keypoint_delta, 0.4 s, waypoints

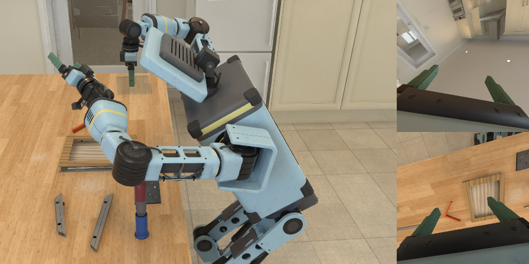R -252 740 1804, 0 100 0, 12 0 -99, 110. L -425 549 1458, -67 -34 66, -45 -53 -72, 110. Base. Camera 1043, 2 48 88, 100 -4 0

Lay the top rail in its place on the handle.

R500499500500501500500501500 L499490491566491595543575505
